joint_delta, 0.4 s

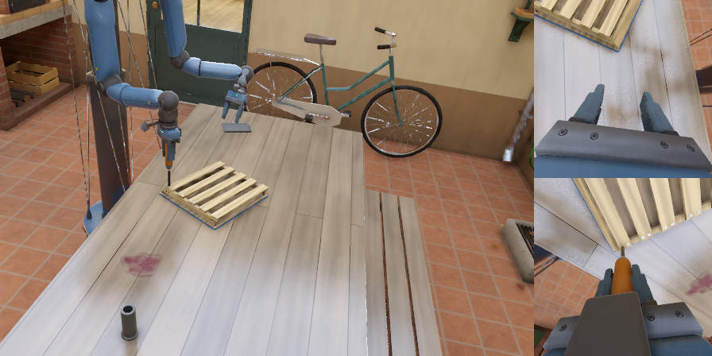R joints 10 -3 106 0 -104 -71, 411 -272 199, 0 0 -100, 88 -48 0, 30. L joints 20 1 92 33 -103 75, 417 212 177, 0 -57 -82, -100 0 0, 60. Torso joints 845. Base. Camera 1273 -1474 1065, -30 79 -54, 90 42 12

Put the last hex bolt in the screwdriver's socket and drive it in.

R501498496501508500471 L499501499500500501500 B500500500
